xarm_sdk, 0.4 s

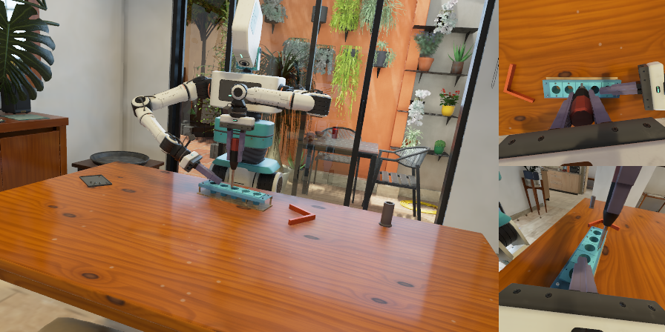R 364 28 65, -16 86 -49, 98 18 0, 0. L 398 105 183, -1 0 -100, 2 -100 -1, 34. Base. Camera 1725 634 500, -92 -32 -23, -35 93 10
right.set_servo_cartesian([364.4, 28.1, 65.2, -179.7, -60.7, 100.0])
right.set_gripper_position(0)
left.set_servo_cartesian([398.2, 104.7, 183.0, -179.7, 0.6, 1.4])
left.set_gripper_position(228)
base.move(0.0, 0.0, 0.0)

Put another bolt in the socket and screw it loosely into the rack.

right.set_servo_cartesian([364.3, 28.0, 61.8, -179.5, -60.3, 99.8])
right.set_gripper_position(19)
left.set_servo_cartesian([398.9, 103.4, 180.4, -179.7, 0.8, 1.4])
left.set_gripper_position(0)
